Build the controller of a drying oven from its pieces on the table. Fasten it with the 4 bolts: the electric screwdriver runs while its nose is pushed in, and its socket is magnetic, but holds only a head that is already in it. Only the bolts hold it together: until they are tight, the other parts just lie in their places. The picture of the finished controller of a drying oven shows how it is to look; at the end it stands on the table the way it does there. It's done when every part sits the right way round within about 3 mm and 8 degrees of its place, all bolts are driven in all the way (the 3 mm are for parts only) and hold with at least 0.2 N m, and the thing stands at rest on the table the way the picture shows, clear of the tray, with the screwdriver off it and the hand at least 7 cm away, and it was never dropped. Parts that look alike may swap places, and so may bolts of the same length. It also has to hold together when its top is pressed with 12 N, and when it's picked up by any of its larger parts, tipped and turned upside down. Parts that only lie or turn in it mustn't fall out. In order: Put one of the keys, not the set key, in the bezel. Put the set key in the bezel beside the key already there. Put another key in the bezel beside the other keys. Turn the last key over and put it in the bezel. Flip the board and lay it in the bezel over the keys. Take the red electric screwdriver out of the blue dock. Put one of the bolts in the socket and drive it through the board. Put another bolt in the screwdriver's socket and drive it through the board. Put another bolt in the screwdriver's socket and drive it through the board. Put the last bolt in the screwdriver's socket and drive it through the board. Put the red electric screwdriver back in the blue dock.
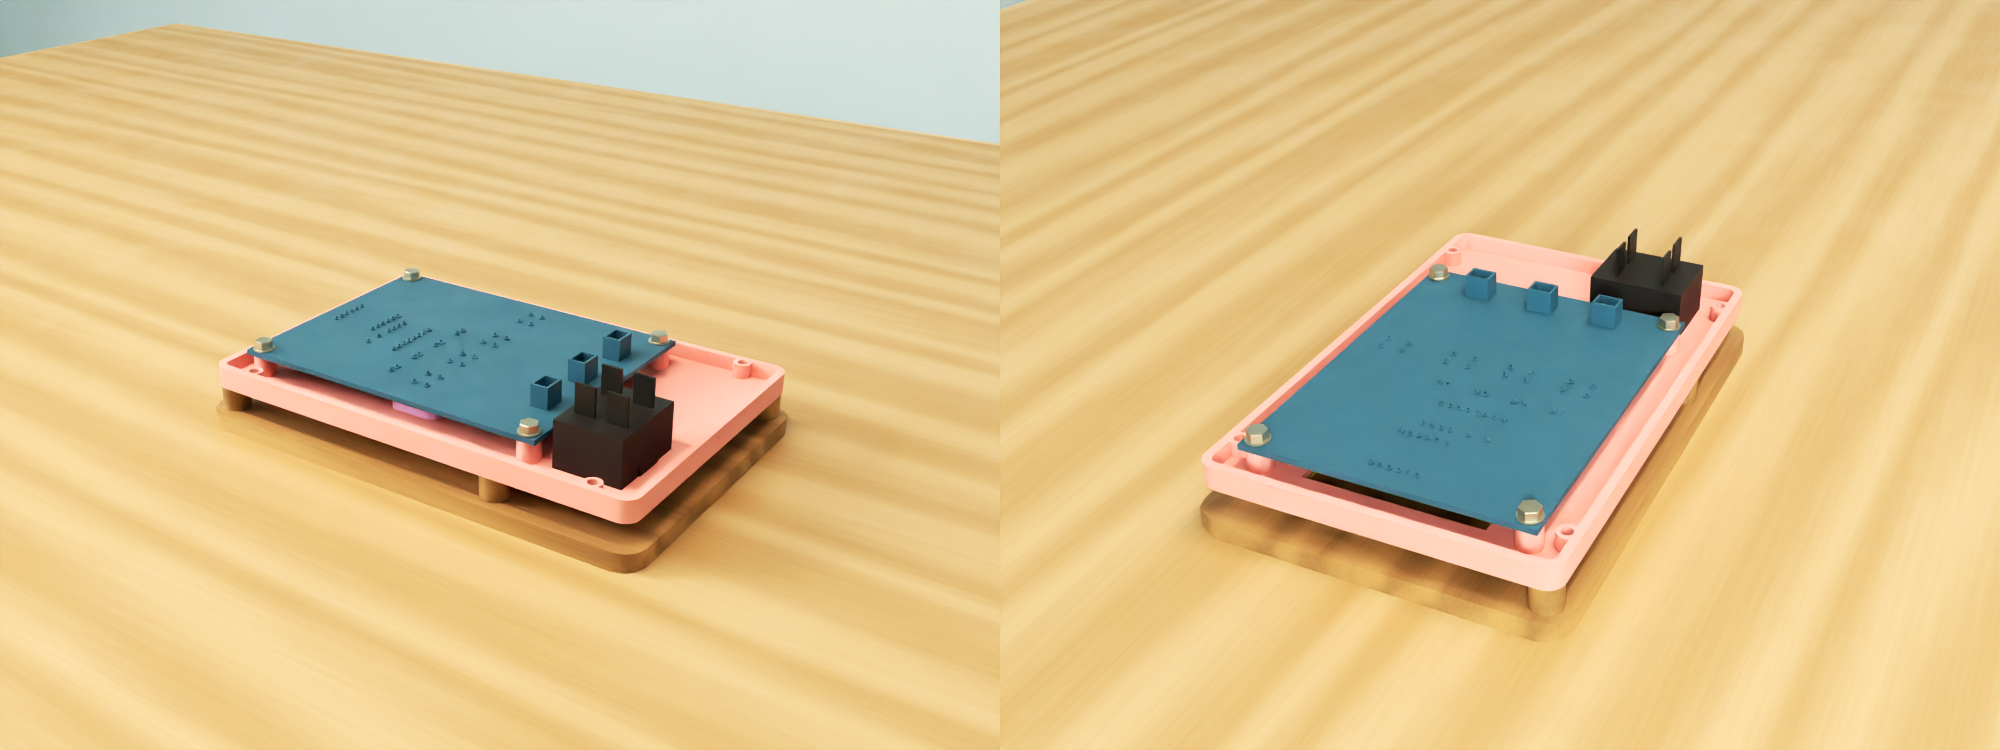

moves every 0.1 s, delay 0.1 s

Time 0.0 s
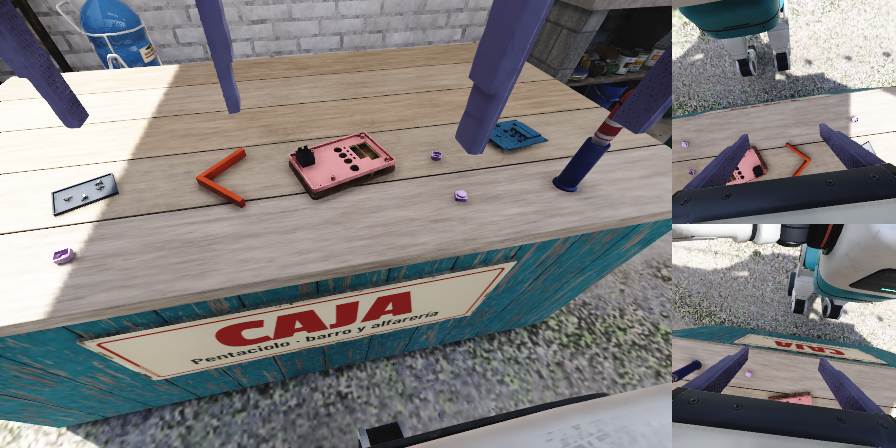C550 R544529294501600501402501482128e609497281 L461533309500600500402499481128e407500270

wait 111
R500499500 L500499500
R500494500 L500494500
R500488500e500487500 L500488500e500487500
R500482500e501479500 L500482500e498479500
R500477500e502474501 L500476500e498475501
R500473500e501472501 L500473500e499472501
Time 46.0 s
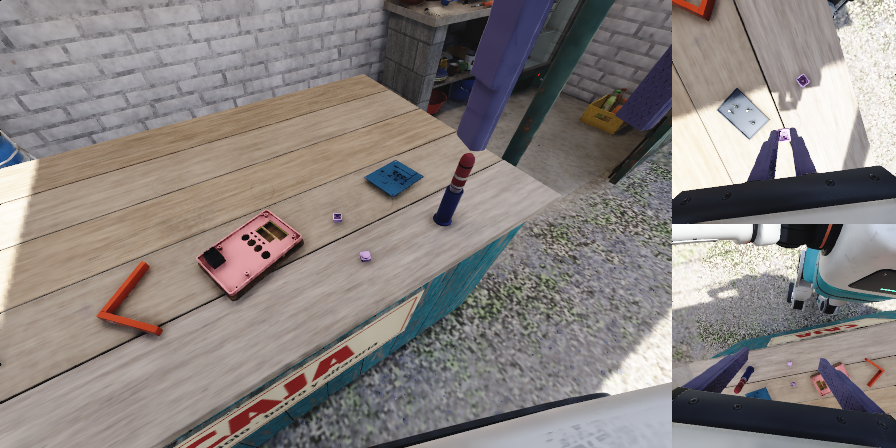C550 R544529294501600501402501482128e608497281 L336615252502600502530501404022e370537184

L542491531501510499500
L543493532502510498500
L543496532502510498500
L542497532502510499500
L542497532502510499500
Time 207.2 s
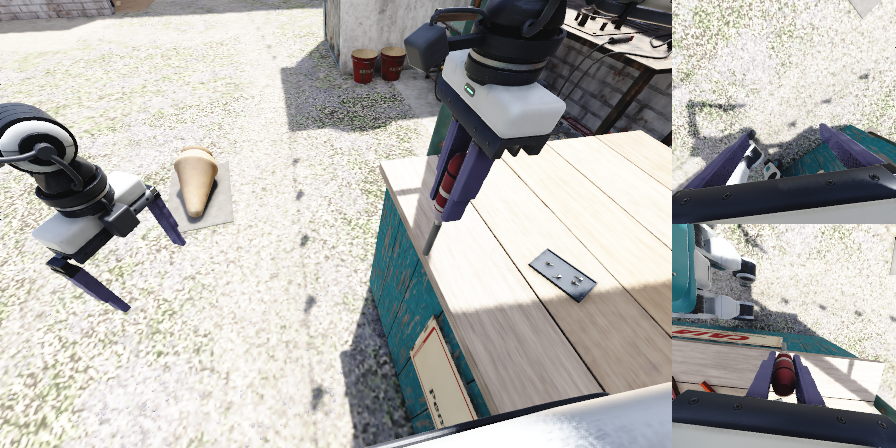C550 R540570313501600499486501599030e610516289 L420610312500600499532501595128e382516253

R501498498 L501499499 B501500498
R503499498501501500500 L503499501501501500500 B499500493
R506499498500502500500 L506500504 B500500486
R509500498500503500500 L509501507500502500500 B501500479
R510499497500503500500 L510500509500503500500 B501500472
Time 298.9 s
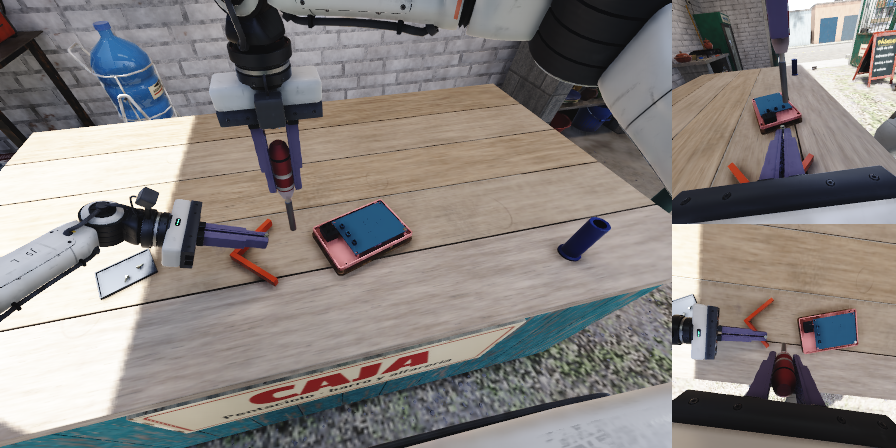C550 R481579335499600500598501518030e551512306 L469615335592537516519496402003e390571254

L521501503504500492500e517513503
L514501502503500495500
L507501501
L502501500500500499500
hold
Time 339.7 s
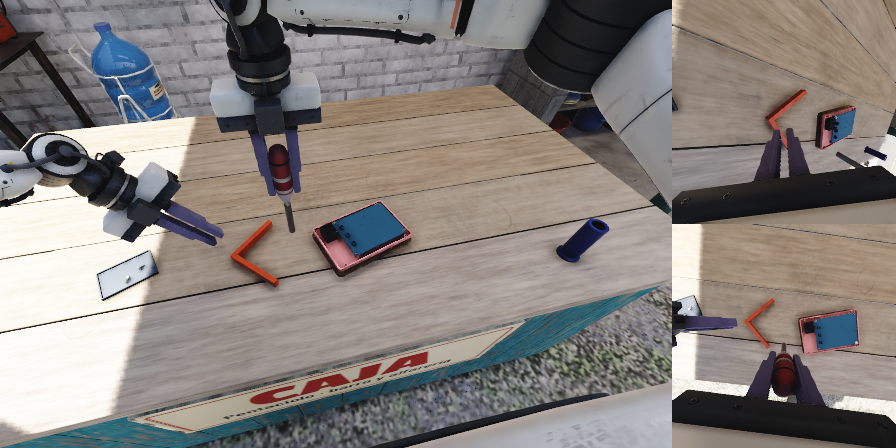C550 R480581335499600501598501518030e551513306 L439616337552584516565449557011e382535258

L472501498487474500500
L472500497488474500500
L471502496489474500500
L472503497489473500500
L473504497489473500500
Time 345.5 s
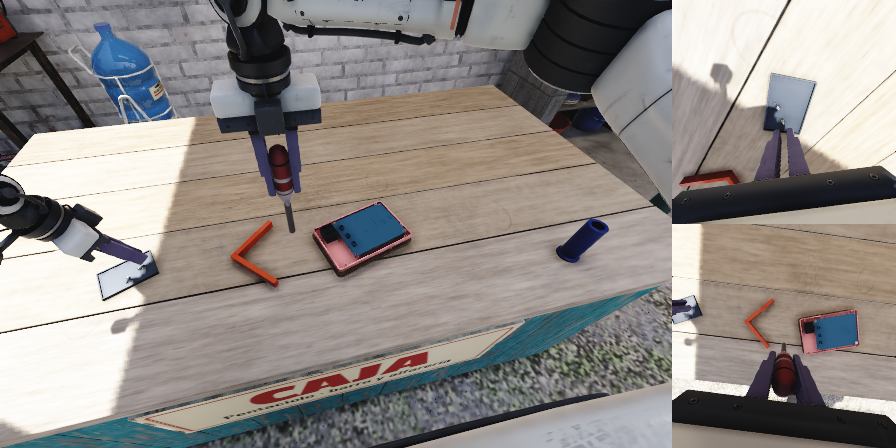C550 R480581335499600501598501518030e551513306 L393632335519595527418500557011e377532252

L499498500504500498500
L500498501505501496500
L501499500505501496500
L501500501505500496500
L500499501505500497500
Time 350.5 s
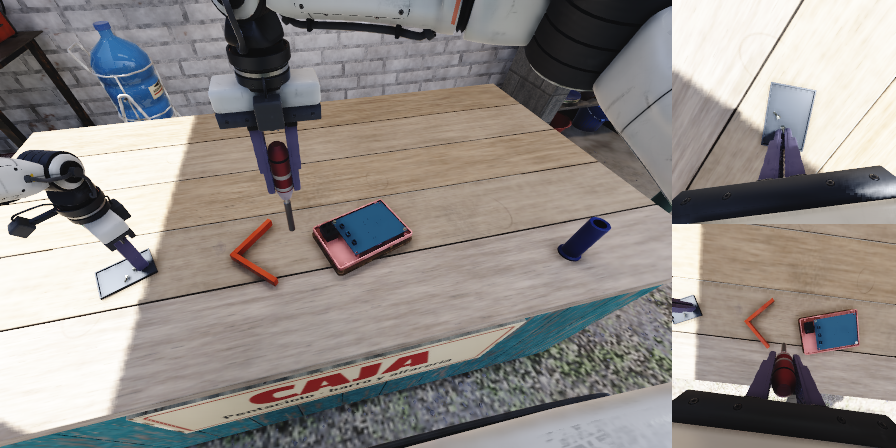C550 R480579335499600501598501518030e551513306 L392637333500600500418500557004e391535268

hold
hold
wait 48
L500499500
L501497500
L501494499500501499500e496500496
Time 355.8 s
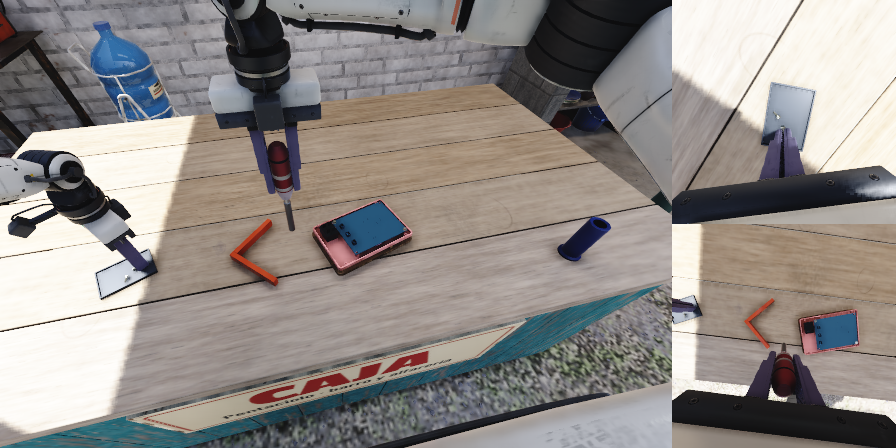C550 R480579335499600501598501518030e551513306 L392637333500600499418500557003e391535268

L501491499500504498500
L502488500501507498500
L505484500501511497500
L507482500502515495500
L509481501503520493500
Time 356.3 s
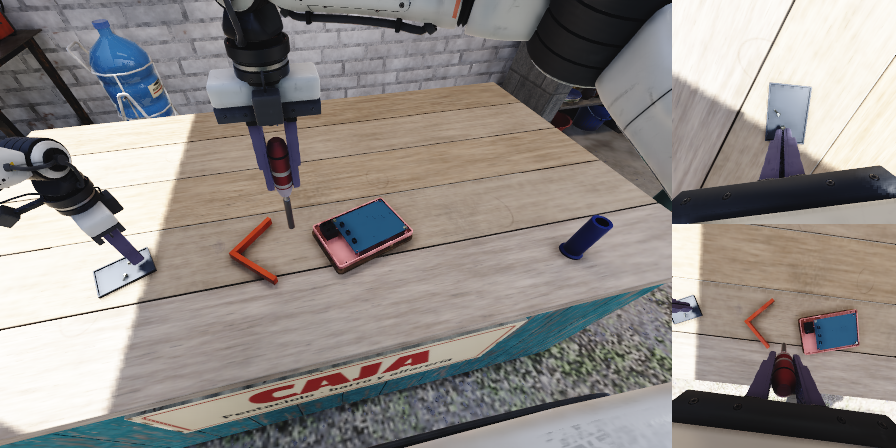C550 R480578335499600501598501518030e551512306 L393630333503600501425502566003e388532265

L512482500503524492500
L516484499504526492500
L518486499506527491500
L520488500507527491500
L523490501508527491500
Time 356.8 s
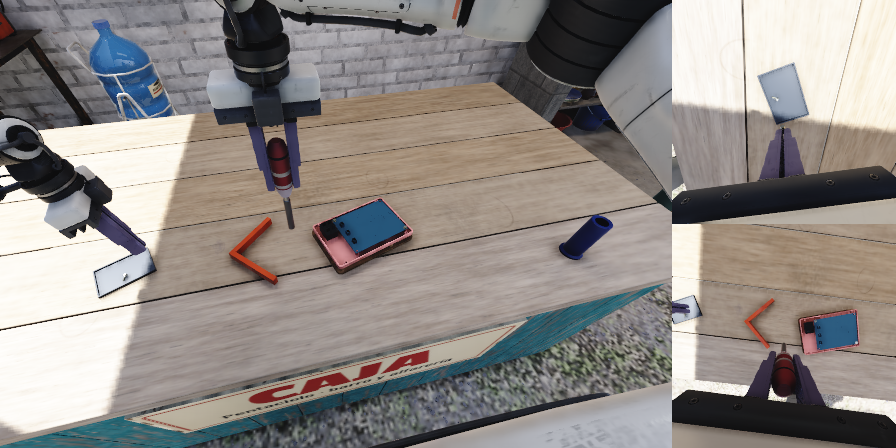C550 R480578335499600501598501518030e550512306 L399621333518598503461504592003e384531261

L523491501510527492500
L523492500511526492500
L524494500511526492500
L524496500512526493500
L524497500513526493500
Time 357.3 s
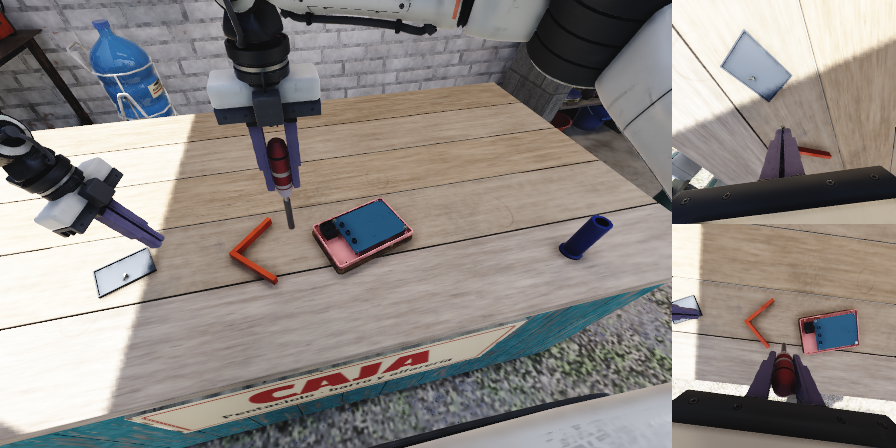C550 R480578335499600501598501518030e551512306 L412616334536593507511488599003e381534257

L523497500514525493500
L524498500514524493500
L525498500515524493500
L526498500517524493500
L525499500518523493500
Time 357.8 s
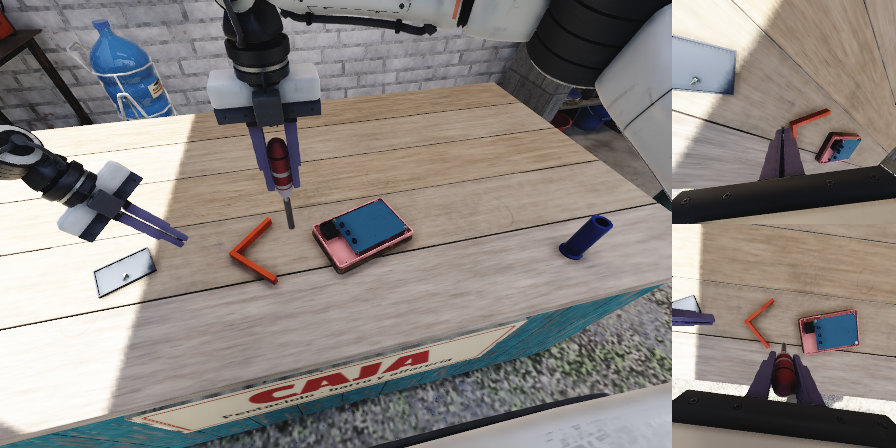C550 R480578335499600501598501518030e551512306 L425615334552585509551460577003e380539256

L524500500518522494500
L523500500519521494500
L523500500520521494500
L523500499520521494500
L523500501521520494500
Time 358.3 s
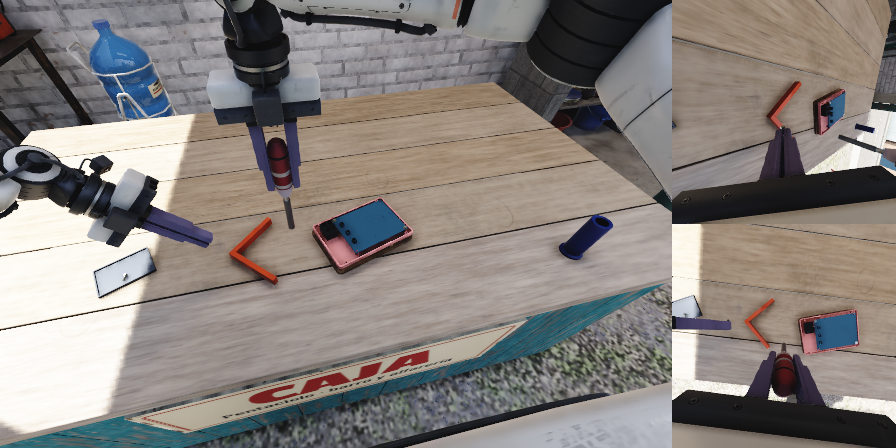C550 R480578335499600501598501518030e551512306 L438614334567573513567433532003e380547254

L523500502522519494500
L523500502523518495500
L523500502524517495500e506514499
L523499501524516495500
L523499501524516495500
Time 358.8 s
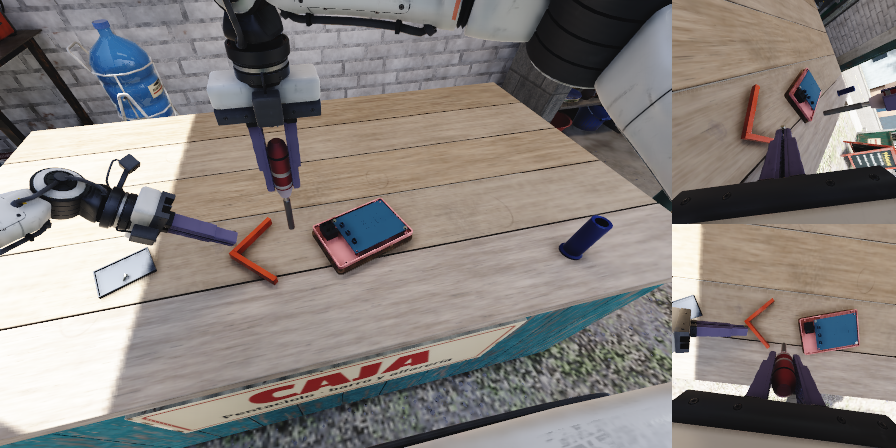C550 R480579335499600501598501518030e551512306 L451615335579560515561425477003e382556254

L524500500525515495500
L523500501526514495500
L523501501526513495500
L523502501526512495500
L523502502527511496500
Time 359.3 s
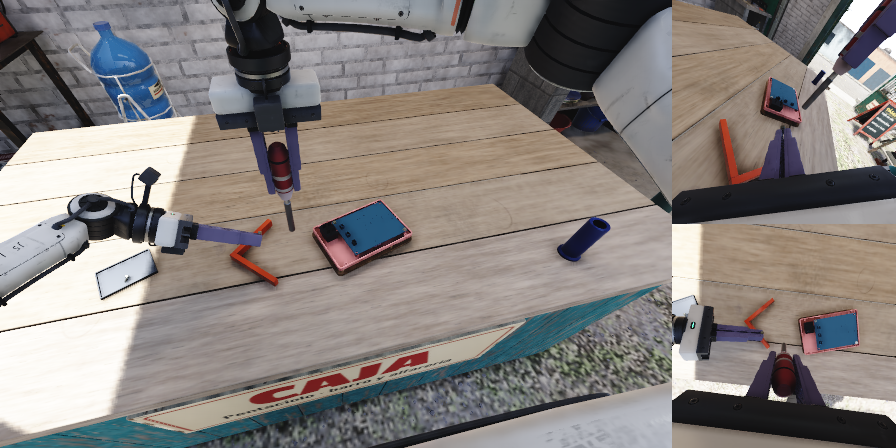C550 R480580335499600501598501518030e551513306 L464615336588544516541442429003e387567254

L522502503527510496500
L520502503526509496500
L518502503524507497500
L515501502520505497500
L512500502516504498500
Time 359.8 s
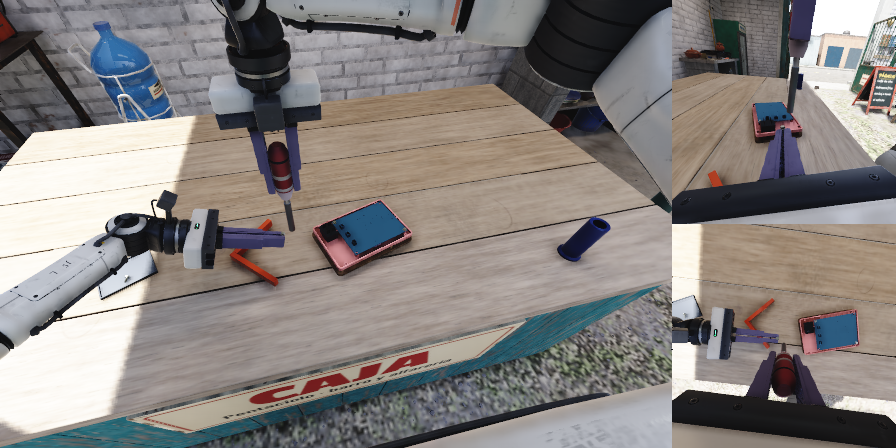C550 R480580335499600501598501518030e551513306 L476616337594528517523482404003e396578254

L508500501511503499500
L505500500506501499500
L503500500503500499500
hold
hold
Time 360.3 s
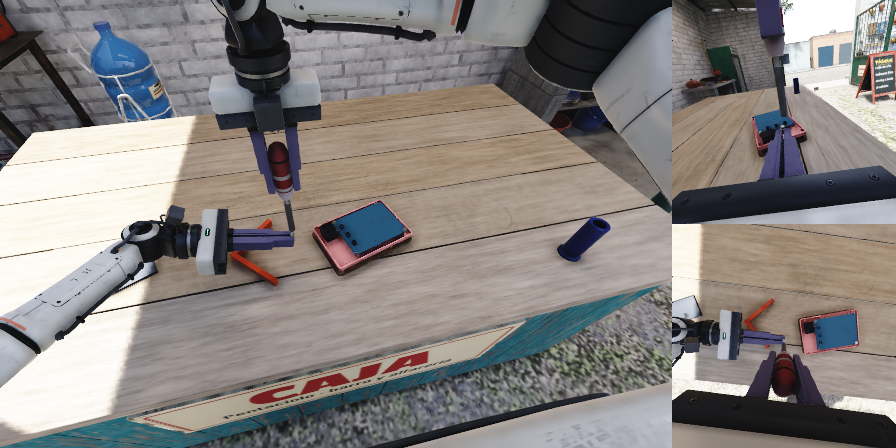C550 R480580335499600501598501518030e551513306 L480616337596522518519499402003e399582254

hold
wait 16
R500501501
R499504502
R499506503
R499507503
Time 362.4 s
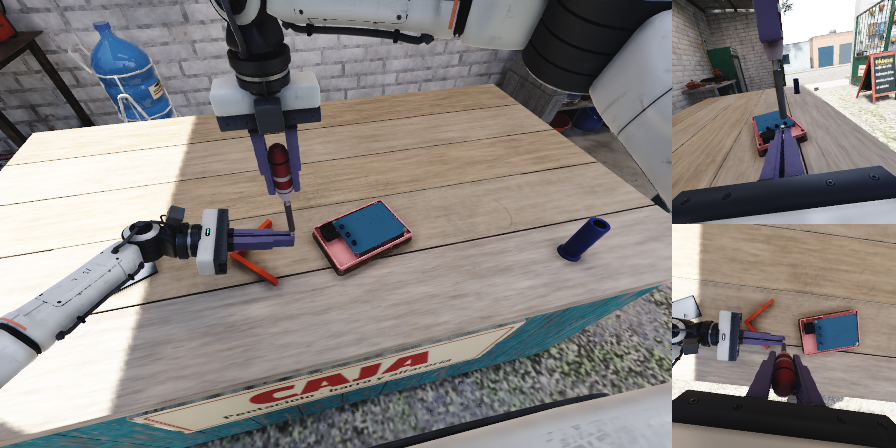C550 R480581336499600501598501518030e550513306 L480616337596522518519499402003e399582254

R499507502
R500506501
R500504501500498500500
R500502501500493500500
R499500500500488500500
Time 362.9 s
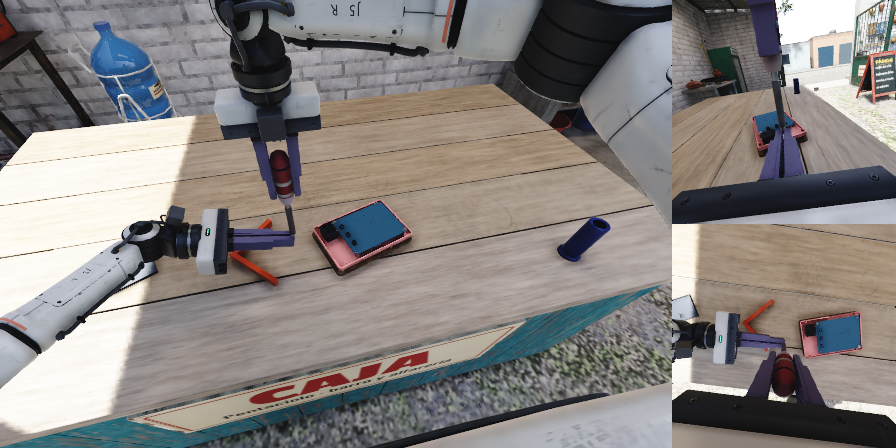C550 R480584337499600501598501521030e550515307 L480616337596522518519499402003e399582254

R499499500500484500500 L500499500500501500500
R500500500500481500500
R500500500500481500500 L500500500
R500500499500481500500
R500500499500481500500
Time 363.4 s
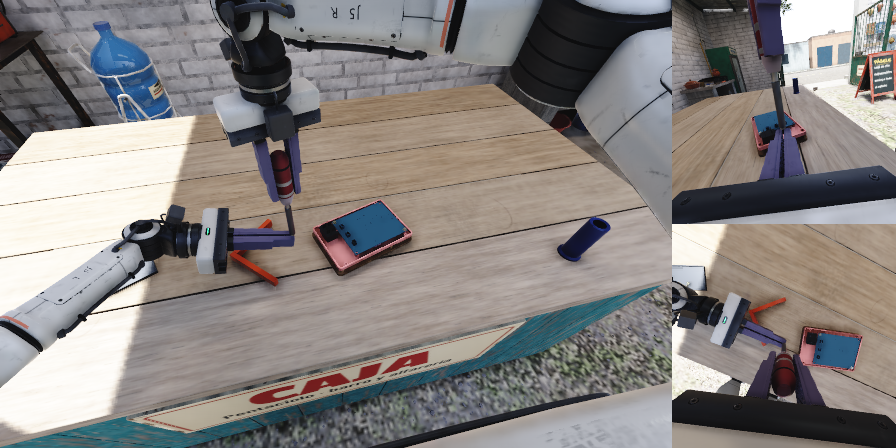C550 R480585336499600500586501551030e550517307 L480616337596522517518499402003e400582254

R500500499500480500500
R500500500500480500500
R499500500500481500500
R499500500500481500500
R499500500500481500500
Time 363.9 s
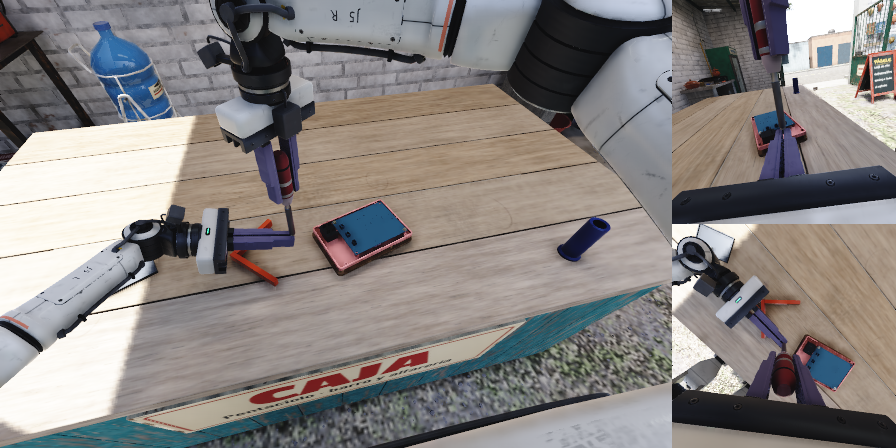C550 R480585336499600500561500579030e550518307 L480616337596522517518499402003e400582254

R500500500500481500500
R500501499500481500500
R500501499500481500500
R499500499500482500500
R499499499500485501500
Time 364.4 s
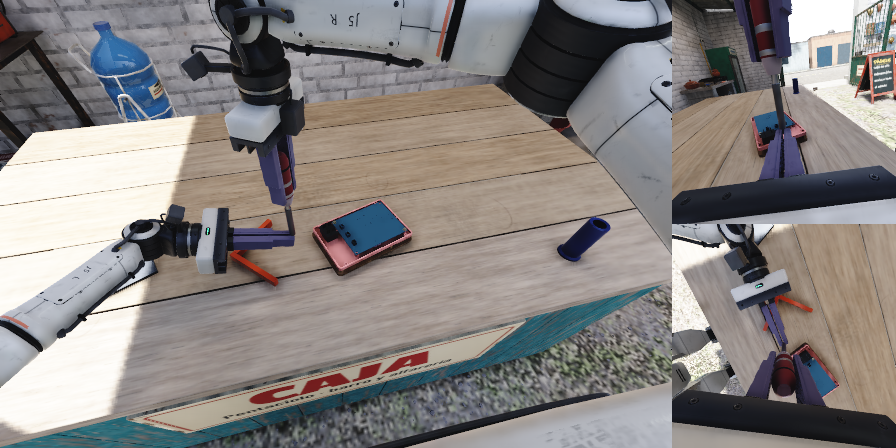C550 R480585336500600500529500596030e550519308 L480616337596522517518499402003e400582254

R500499499499489501500
hold
hold
R499499499500500500500 L500500500
hold
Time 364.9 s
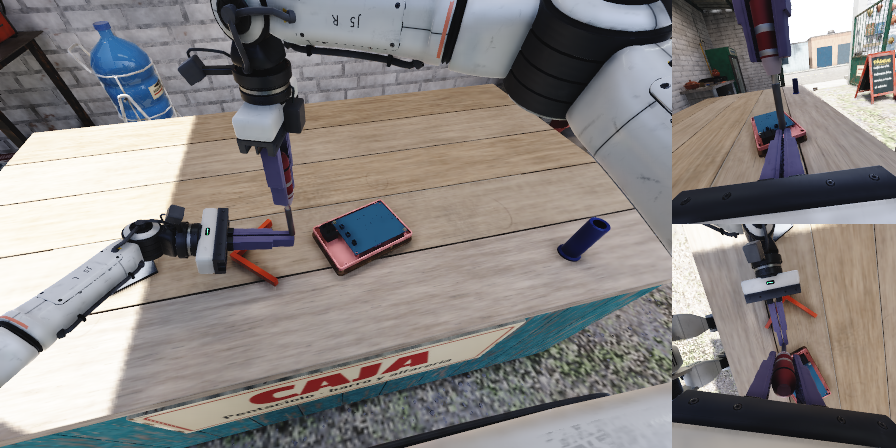C550 R480585336500600499516501599030e550520308 L480616337596522517518499402002e400582254

hold
hold
hold
hold
hold
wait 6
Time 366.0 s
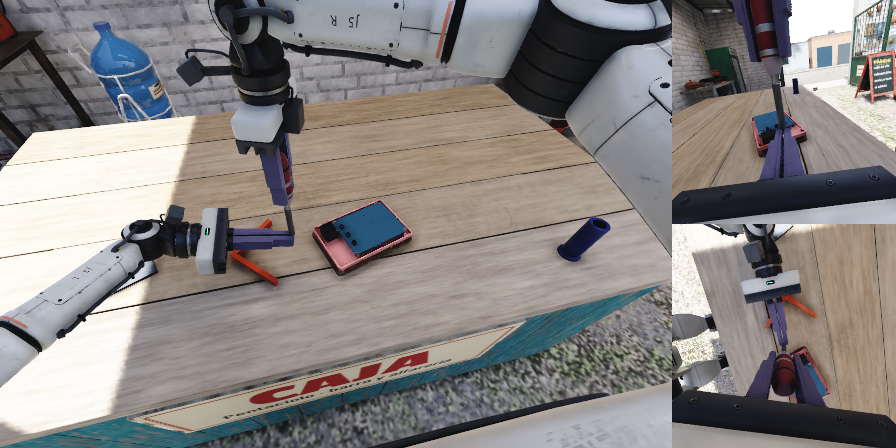C550 R480585336500600500516500599030e550519308 L480616337596522517518499402002e400582254

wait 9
R500499500
hold
hold
hold
hold
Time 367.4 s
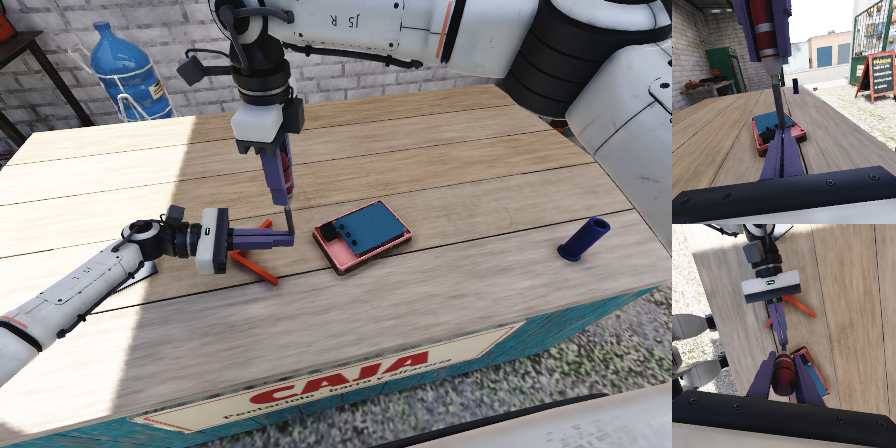C550 R480585336500600500516500599030e550519308 L480616337596522517518499402002e400582254

hold
hold
hold
hold
hold
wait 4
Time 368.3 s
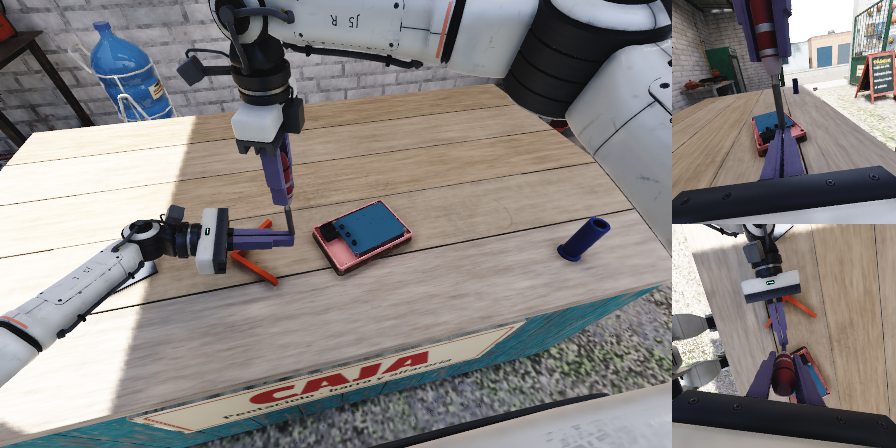C550 R480585336500600500516500599030e550519308 L480616337596522517518499402002e400582254

hold
hold
hold
hold
hold
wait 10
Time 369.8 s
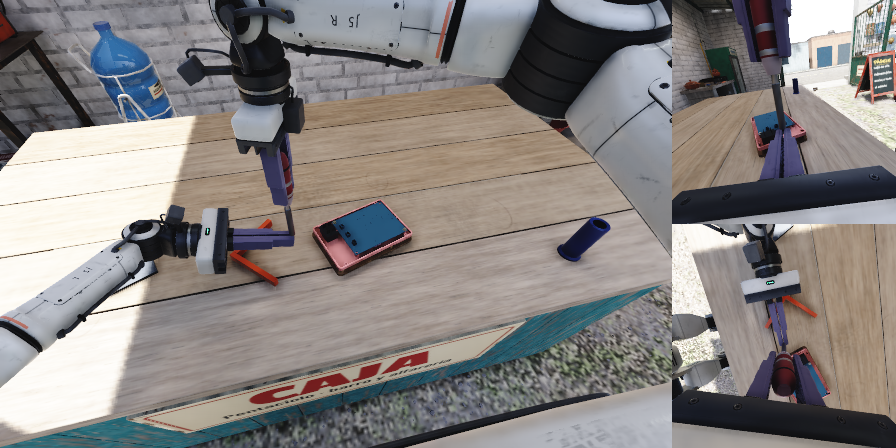C550 R480585336500600500516500599030e550519308 L480616337596522517518499402002e400582254

L500500500500500500515
R500500500 L500500500500500500514
hold
hold
hold
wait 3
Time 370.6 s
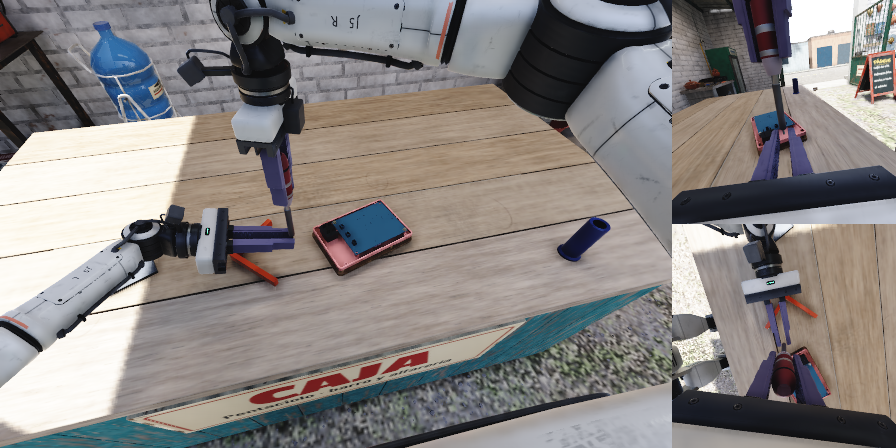C550 R480585336500600499516501599030e550520308 L480616337596522517518499402016e400582254

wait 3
L498500500
L495499499
R500498500 L493498499
R501496501 L492498498
R504493503500503500500 L492498498
R508492507500506500500 L493498498
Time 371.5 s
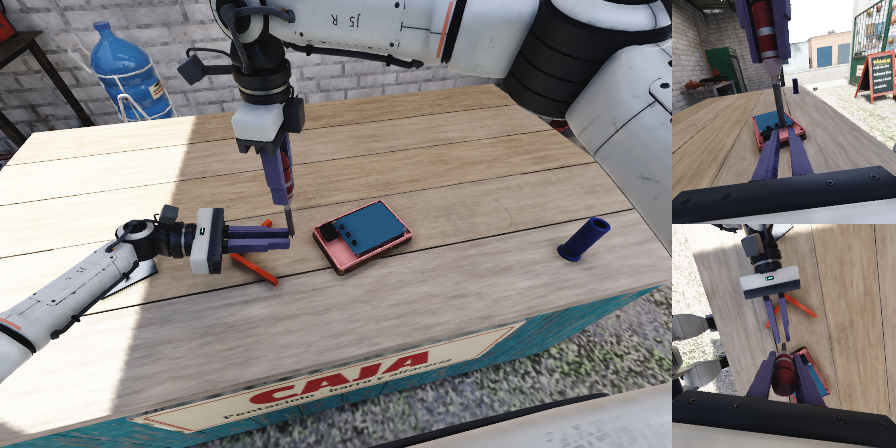C550 R480585336500600499516501599030e550519308 L477616337596522517518499402016e398581254

R513493512500509500500 L495499499
R519495517500513500500 L497499499500500501500
R526497521500518500500 L499495500499499502500
R532499525500522500500 L503491501499499504484
R535502528500524500500 L511487505498499506500
